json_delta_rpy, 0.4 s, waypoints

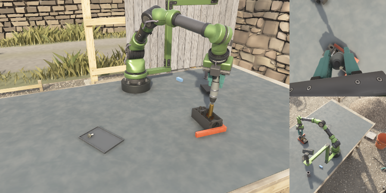R 471 167 176, -30 31 -90, 76 65 -3, 30. Camera 1104 -386 493, -84 33 -43, 37 93 -1

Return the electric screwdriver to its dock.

{"arm": {"position": {"x": 3.4, "y": 4.3, "z": 1.7}, "rotation": {"roll": 2.5, "pitch": -2.3, "yaw": 0.3}, "grip": 0.00}}
